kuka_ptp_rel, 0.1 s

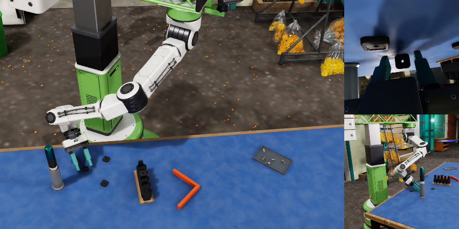R joints 95 78 109 70 -49 -100 46, 104 -503 20, 57 -47 -67, 63 78 -1, 44. Torso joints 381. Base. Camera 751 -1339 1275, -23 69 -68, 93 36 5

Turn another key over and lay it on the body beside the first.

PTP_REL {A1 -0.60, A2 0.00, A3 -0.47, A4 0.28, A5 -0.41, A6 0.52, A7 0.45}
